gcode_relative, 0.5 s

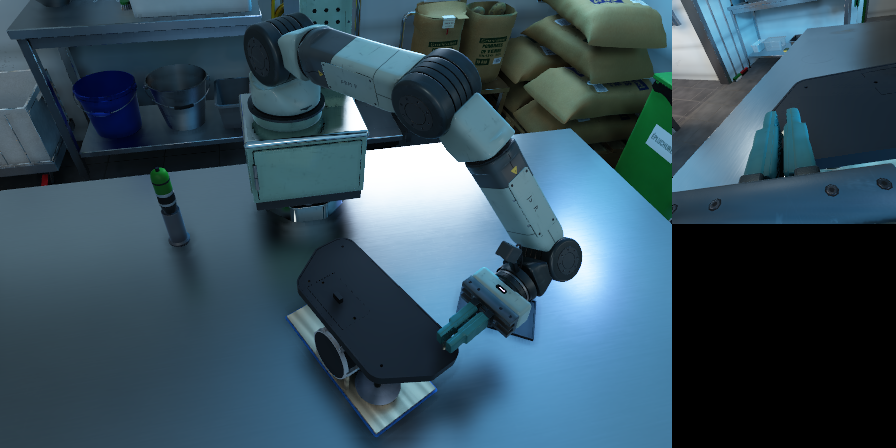R 549 139 916, 39 -90 -22, -92 -40 0, 8. Camera 883 -114 1517, -70 16 -69, 20 98 2

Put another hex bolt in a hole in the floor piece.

G91 G1 X0.3 Y0.2 Z2.8 A0.0 B0.0 C0.0 S0.0
